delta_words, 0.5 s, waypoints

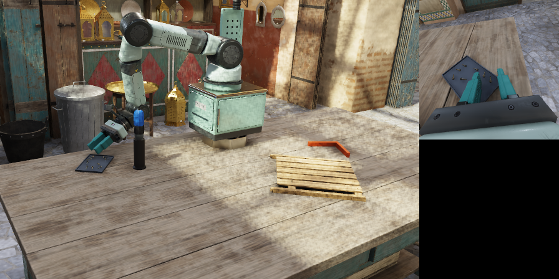R -401 606 1506, -62 50 -60, -69 0 72, 36. Camera 645, 2 35 94, 100 -4 0

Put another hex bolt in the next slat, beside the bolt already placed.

R left 3 down 6 near 2 cw 2 close 25
